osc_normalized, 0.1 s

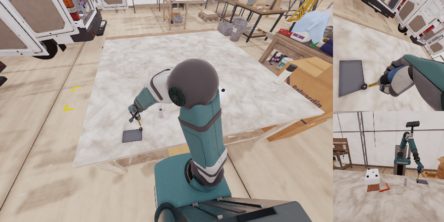R 453 288 178, -3 -6 -100, 79 61 -6, 28, tips 14 24 124, 24 66 125, 5 67 125. Base. Camera 13 161 800, 59 -10 -80, -17 -99 0

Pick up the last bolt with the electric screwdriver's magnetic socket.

[0.000, 0.000, 0.000, 0.000, 0.000, 0.000, 0.72, 0.000, 0.000, 0.000, 0.000, 0.000, 0.000, 0.000, 0.000, 0.000, 0.000, 0.000, 0.000]
